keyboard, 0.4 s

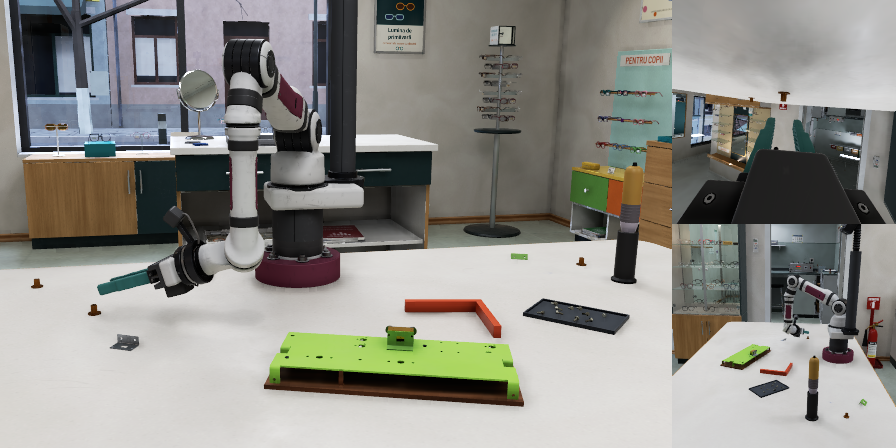R -363 332 1085, -92 31 23, -24 0 -97, 26. Camera 385, 0 20 98, 100 -1 0

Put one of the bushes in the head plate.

> a7 f9 i1 e7 j1 x4
